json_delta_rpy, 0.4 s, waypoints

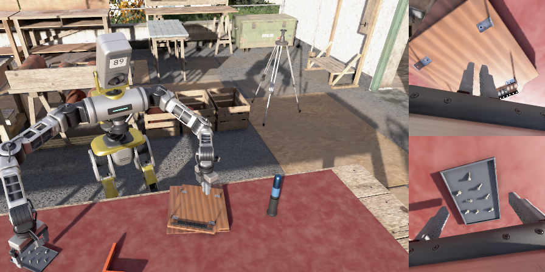R 472 -487 50, -11 -9 -99, 62 -78 0, 110. L 554 223 92, 0 1 -100, 99 12 0, 12. Base. Camera 1394 -281 1005, -73 43 -53, 50 86 0

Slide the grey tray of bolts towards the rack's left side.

{"right": {"position": {"x": -1.9, "y": 0.7, "z": -35.0}}, "left": {"position": {"x": 0.0, "y": -0.1, "z": 0.0}}}
